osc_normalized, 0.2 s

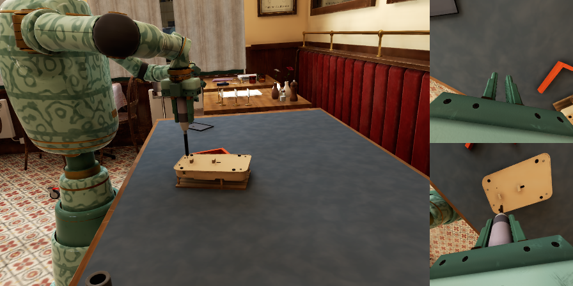R 403 -163 219, 0 2 -100, 94 -35 0, 33. L 400 261 119, 0 -1 -100, 43 -90 1, 18. Base. Camera 474 -1170 465, 2 95 -31, 100 -4 -6

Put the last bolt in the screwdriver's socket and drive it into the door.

[0.000, 0.000, 0.000, 0.000, 0.000, 0.000, 0.57, -0.009, 0.296, -0.054, -0.008, 0.001, -0.148, 0.68, 0.000, 0.000, 0.000]
